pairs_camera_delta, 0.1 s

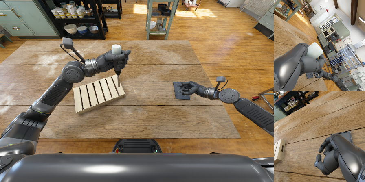R 257 -4 563, -88 27 40, 12 -68 72, 0, tips 18 36 106, 18 58 108, 7 44 74, -10 40 65, -21 39 59. L -22 -128 367, 97 19 -15, -24 78 -57, 0, tips 35 -63 103, 20 -36 71, 5 -34 71, -9 -30 66, -21 -29 65. Base. Head 0 53. Camera 1322, 0 -53 -85

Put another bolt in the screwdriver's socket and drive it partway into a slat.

R: position x=+18 y=+0 z=+11 rotation rx=-2.0 ry=+9.2 rz=-2.2 grip=+2 thumb thumb_x=+0 thumb_y=-2 thumb_z=+0 index index_x=+0 index_y=+2 index_z=+0 middle middle_x=+0 middle_y=+0 middle_z=+0 ring ring_x=+0 ring_y=+0 ring_z=+1 little little_x=+0 little_y=+0 little_z=+0 | L: position x=-52 y=-7 z=+14 rotation rx=-1.0 ry=+0.4 rz=-0.2 thumb thumb_x=-1 thumb_y=-2 thumb_z=-1 index index_x=+2 index_y=-9 index_z=-16 middle middle_x=+0 middle_y=-10 middle_z=-15 ring ring_x=-2 ring_y=-14 ring_z=-12 little little_x=-2 little_y=-12 little_z=-18 | base forward=+0 left=+0 turn_left=+0.0
